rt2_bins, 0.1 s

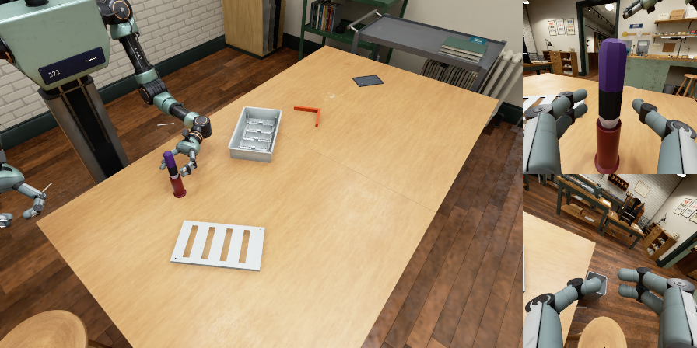R 701 -400 365, 92 -14 -36, 6 -87 49, 20, tips 0 -19 129, 12 18 131, -12 18 131. L 592 17 127, 38 -92 -5, -93 -38 -1, 63, tips 0 41 146, 12 -40 147, -12 -40 146. Base. Camera 1318 -344 877, -46 52 -72, 76 65 -1

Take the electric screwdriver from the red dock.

0 128 128 128 128 128 128 216 128 128 128 128 128 128 128 128 128 128 128 128 128 128 128 139 128 124 128 128 132 128 128 132 128 128 128 128
